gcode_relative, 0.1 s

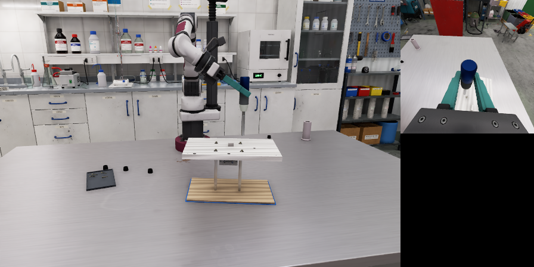R 427 111 324, 8 82 -57, 100 -10 -1, 30. Camera 1274 -168 449, -95 15 -28, 16 99 -1

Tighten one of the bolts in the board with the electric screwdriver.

G91 G1 X1.3 Y-1.8 Z-4.3 A0.0 B0.0 C-0.2 S0.0
